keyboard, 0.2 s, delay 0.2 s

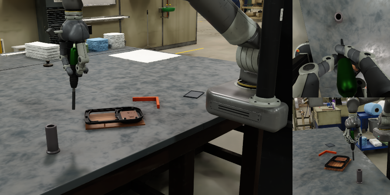R -252 265 1197, -2 100 0, -63 -2 78, 21, tips 0 -18 176, 30 -7 172, 0 26 178, -30 -9 172. Base. Camera 542, 0 30 95, 100 1 0

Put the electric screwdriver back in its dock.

> a22 f3 s26 i1 q2 l1 x15
